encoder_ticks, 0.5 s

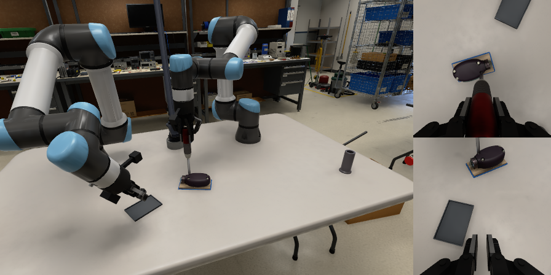R joints -1 20 98 94 66 -138, 555 -199 137, -38 41 -83, 74 67 0, 12. L joints 39 4 105 109 90 1, 361 -3 217, 0 0 -100, -62 -78 1, 30. Camera 1144 -149 581, -87 25 -43, 30 95 -4
2033,2275,3164,3112,2801,473,12,2497,2099,3239,3285,3067,2059,30

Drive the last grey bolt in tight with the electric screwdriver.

2034,2275,3164,3112,2802,474,12,2496,2099,3248,3299,3065,2058,20
